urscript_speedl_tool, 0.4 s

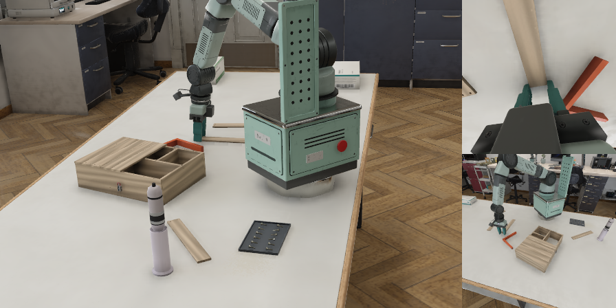R -148 757 2089, -10 100 2, -24 0 -97, 34. Camera 772, -2 37 93, 100 5 0

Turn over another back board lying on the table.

speedl(in_tool([-0.001, 0.000, -0.001, 0.00, 0.00, 0.00]), a=5)
rq_move(128)
